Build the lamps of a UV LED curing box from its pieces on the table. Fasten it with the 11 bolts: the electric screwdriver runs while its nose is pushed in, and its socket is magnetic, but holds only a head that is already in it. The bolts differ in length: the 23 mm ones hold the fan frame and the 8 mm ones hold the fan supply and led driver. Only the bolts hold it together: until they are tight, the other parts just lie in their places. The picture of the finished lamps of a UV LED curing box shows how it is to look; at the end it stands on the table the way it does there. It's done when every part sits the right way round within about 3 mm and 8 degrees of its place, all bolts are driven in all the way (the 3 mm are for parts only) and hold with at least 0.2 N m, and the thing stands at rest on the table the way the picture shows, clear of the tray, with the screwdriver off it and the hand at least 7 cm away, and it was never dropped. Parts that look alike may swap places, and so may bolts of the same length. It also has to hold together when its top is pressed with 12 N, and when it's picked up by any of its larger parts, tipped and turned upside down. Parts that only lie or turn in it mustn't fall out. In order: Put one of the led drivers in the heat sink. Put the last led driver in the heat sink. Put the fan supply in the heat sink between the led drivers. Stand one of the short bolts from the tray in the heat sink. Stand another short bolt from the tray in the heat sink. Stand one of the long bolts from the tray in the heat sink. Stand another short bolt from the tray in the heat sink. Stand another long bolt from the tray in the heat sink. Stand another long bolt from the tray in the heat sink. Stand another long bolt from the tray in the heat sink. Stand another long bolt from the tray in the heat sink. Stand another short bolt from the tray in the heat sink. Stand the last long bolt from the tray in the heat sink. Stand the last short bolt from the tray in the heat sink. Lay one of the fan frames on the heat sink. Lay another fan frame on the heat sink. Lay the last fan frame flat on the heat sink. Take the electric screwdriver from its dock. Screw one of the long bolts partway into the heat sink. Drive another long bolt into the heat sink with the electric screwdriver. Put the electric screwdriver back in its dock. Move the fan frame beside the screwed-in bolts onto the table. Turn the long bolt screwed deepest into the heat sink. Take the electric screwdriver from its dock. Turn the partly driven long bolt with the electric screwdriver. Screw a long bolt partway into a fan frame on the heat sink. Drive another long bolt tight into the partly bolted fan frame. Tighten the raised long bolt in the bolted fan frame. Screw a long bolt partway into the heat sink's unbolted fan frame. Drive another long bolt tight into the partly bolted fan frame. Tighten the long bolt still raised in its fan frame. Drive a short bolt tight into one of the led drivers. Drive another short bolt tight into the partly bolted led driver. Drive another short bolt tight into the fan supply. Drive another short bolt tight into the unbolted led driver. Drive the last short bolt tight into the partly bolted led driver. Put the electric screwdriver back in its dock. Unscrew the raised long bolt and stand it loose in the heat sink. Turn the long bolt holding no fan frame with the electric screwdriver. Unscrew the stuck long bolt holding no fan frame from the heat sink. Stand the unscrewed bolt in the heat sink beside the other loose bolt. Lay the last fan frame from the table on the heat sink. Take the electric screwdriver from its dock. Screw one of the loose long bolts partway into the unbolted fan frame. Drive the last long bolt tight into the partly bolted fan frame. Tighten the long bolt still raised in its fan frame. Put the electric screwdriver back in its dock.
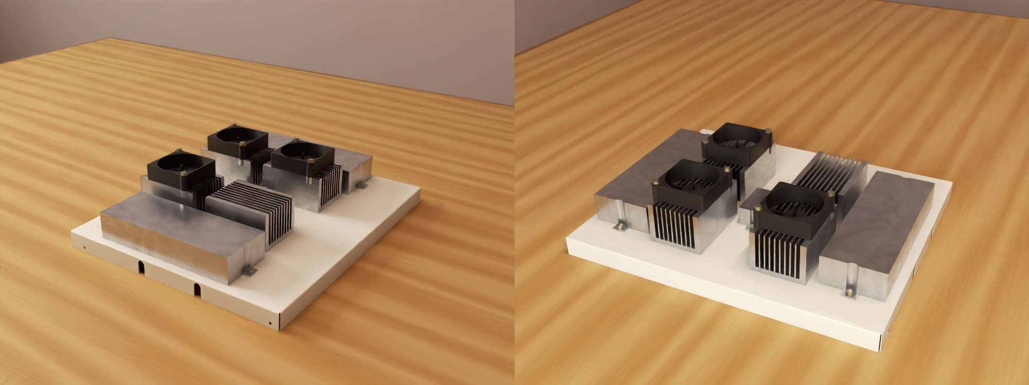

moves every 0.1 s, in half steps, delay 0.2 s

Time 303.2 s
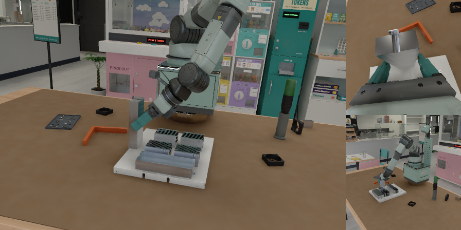C519 R476581460431571514521501598065e549470480

R500500500500500500490
R500500500500500500490
R500498500500500500490
hold
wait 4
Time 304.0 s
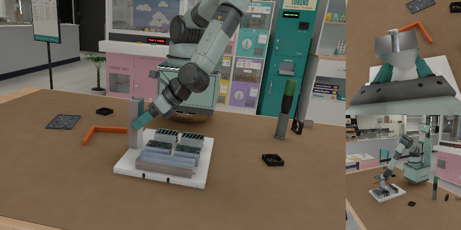C519 R476580460431571515521500598060e549469480

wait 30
R500486500
R502466499
R507440495498502494500
R518420490495506486500
R532420483494514473500
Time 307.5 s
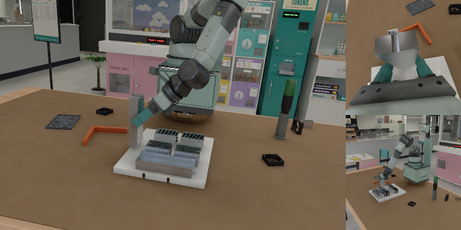C519 R477575460432572514521500598060e547463483

R551436472490520461500
R564458463484526452500
R577476457481530450500
R589492454479532451500e446478513
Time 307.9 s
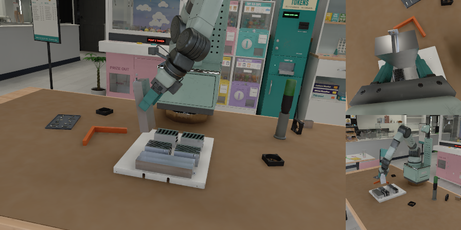C519 R486562455455588516534500594060e529445491

R600504451476536454500
R607514451475538459500
R606522457476540465500
R609530462478538471500
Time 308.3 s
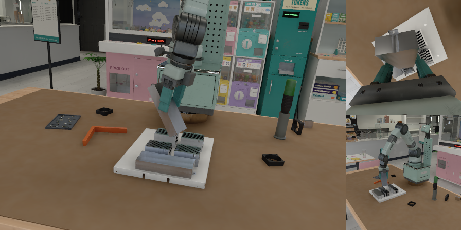C519 R505563446489599507556500583060e520442493

R606538467478536474500
R611544468473536475500
R603546471470536474500
R604548475465534473500
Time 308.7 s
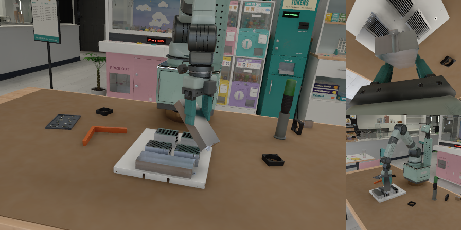C519 R527571438508599490576500565060e520445490

R597550479460532474500
R594554485456530474500
R584554489454528476500
R573552494455524477500
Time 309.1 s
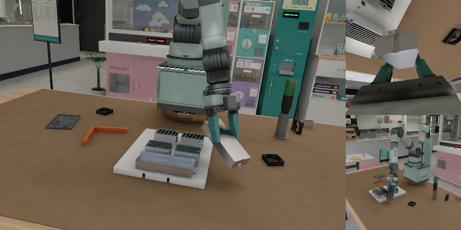C519 R547583434519590460589501546060e513455481

R558550497462520483500
R540548499472512488500
R523540501485506493500e502578472
R511526502
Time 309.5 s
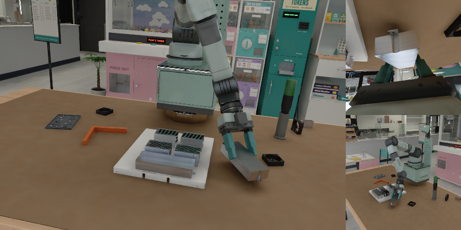C519 R559594433522573435595501533060e510478469

R504510502
R503498501497500499500
R500496500
hold
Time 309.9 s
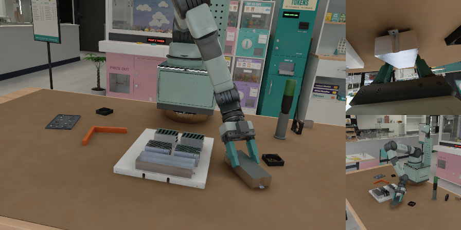C519 R560598433522571433595500532060e510484467

R500496500499500498500
hold
hold
hold
hold
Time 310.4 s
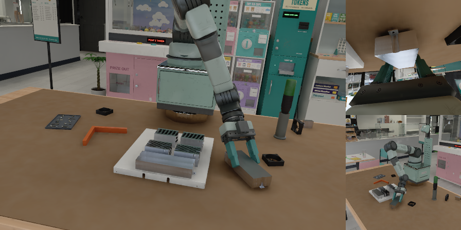C519 R560598433522571433595500532060e509484467

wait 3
R498500501
R498504504
R498506504
R499506503
R500506500
R501506502
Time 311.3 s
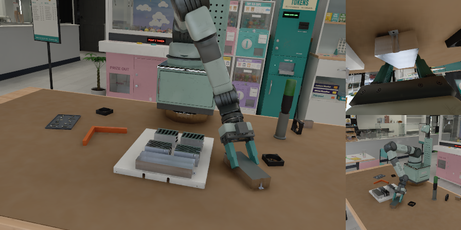C519 R560599433522571433595500532060e509486466

R500496500
hold
hold
hold
hold
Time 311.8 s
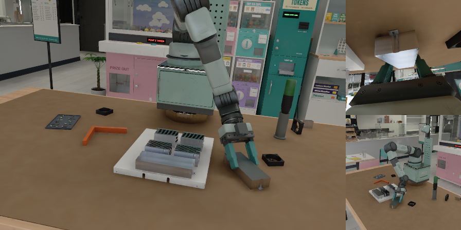C519 R560600433522571433595500531060e509486466

hold
hold
hold
hold
R500500500500500500516
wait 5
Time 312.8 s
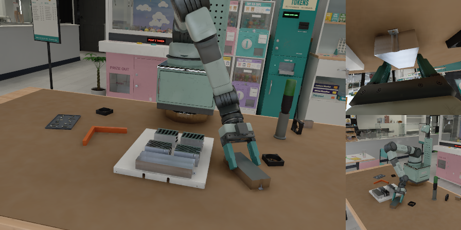C519 R560599433522571433595500531076e509486466

R498504504512500504500
R496508508531500510500
R496508508546500517500
R495508511554500519500
R497504514550500517500
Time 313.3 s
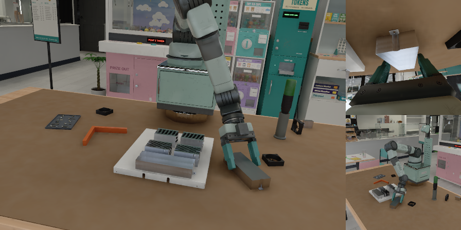C519 R559601434519580443595500531076e515478469

R498502511540500512500
R500502507533500509500
R501500504530500509500
R503498505534500511500e672532567
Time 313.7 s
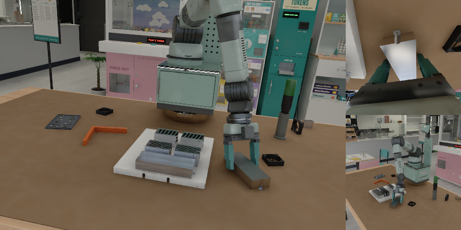C519 R559602436510595471595500532076e539469477

R500496507542500515500
R494498509533500513500
hold
hold
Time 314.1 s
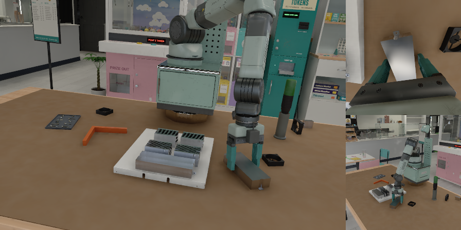C519 R559601437502600496595499532076e566477487

R498500501501500502500
hold
hold
hold
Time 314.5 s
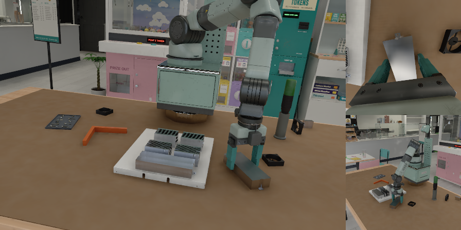C519 R559601438500600500595500532076e567478487

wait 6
R500500500500500500460
R500500500500500500460
R500500500500500500460
R500500500500500500460
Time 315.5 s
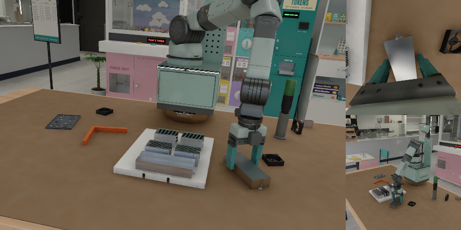C519 R558601438500600500595500532061e567478487

R502500499500500500490
R502500499500500500490
R502500499500500500490
hold
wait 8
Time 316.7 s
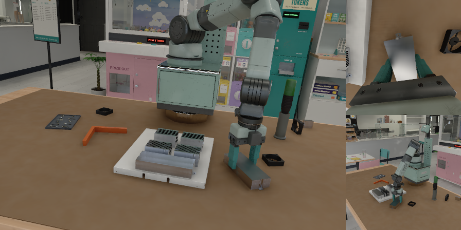C519 R558601438500600500595500531059e567478487

hold
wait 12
R502490499
R501472502
R492448506499510498500
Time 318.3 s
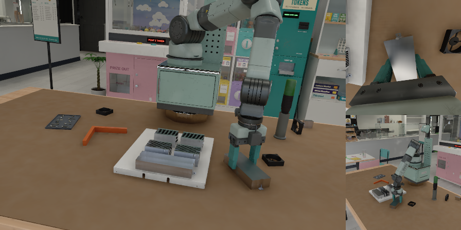C519 R559601438500600501595500531059e567478487

R471424515499528498500
R451420528499550498500
R437430543498568501500e489436534
R430448557500576500500
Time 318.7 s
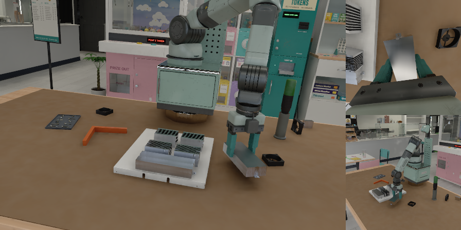C519 R553588441501600500599499513059e565467492

R430460560500578500500
R428468561500580500500e487462523
R435472564500582500500
R440476565500580500500
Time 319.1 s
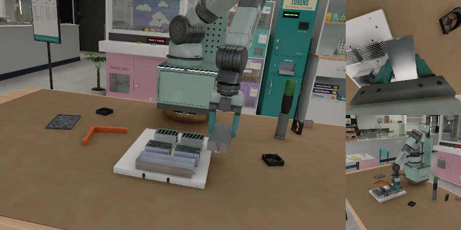C519 R539580453501600500591499458059e562457497

R446478566500580500500
R449486567500578500500
R449492571499580503500e490484510
R454504570501580502500
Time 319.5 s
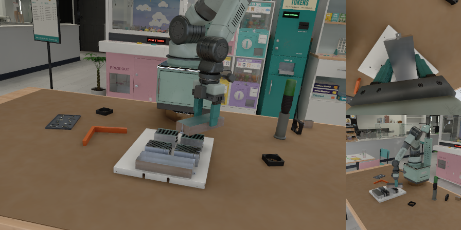C519 R528577467501600500553499415059e558450501

R456514571500580500500
R464532564500570500500e489520469
R473552550499552503500
R484560530501530502500
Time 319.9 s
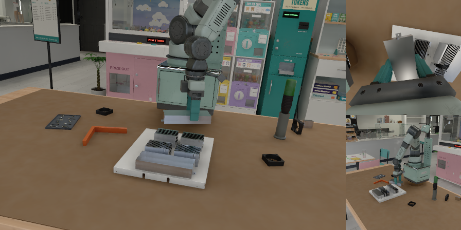C519 R519580481502600499500499400059e555451498

R493552515501514502500
R499534503
R500516500
R500506500
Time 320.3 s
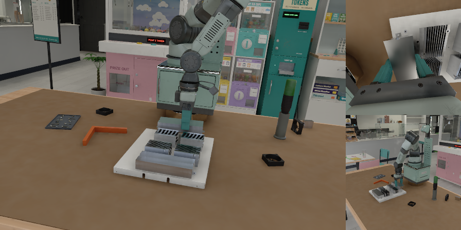C519 R517592485501600500486500401059e558463489

R500502500
R502502499
R502500499
hold
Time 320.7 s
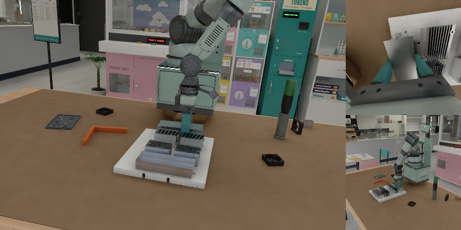C519 R517593485501600500486500401059e558465488

R500498500
hold
hold
hold
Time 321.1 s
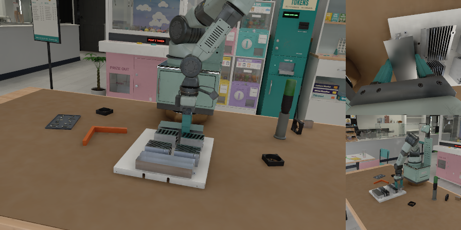C519 R517594484501600500486500401059e559465488

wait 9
R499496498
R498498497
R498502494
R498504494501500502500
R498506494
R501506497
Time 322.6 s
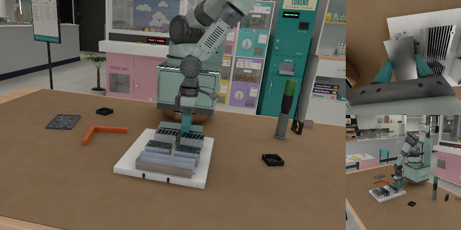C519 R517595484501600500486500401059e558466487

R502506499
R500504500
R500496500
hold
